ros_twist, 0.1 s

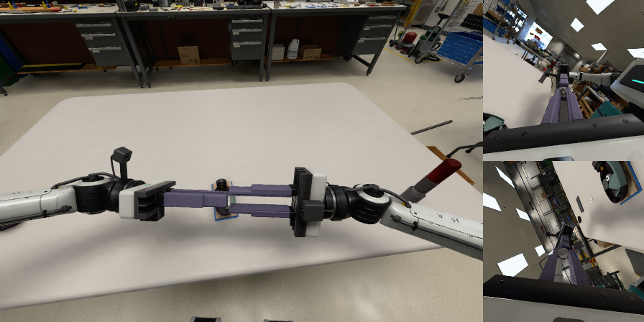R 339 22 200, -1 100 1, -55 0 -84, 26. L 340 48 200, 0 -100 0, -71 1 71, 15. Base. Head 2 47. Camera 149 3 519, 68 2 -73, 3 -100 0

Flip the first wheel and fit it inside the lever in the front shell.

right_twist: {linear: {x: 0.011, y: -0.020, z: 0.000}, angular: {x: 0.00, y: 0.00, z: 0.00}}
right_gripper: {position: 0.000}
left_twist: {linear: {x: 0.008, y: 0.050, z: 0.000}, angular: {x: 0.00, y: 0.00, z: 0.00}}
left_gripper: {position: 0.015}
cmd_vel: {linear: {x: 0.000, y: 0.000}, angular: {z: 0.00}}
head: {pan: 0.00, tilt: 0.00}
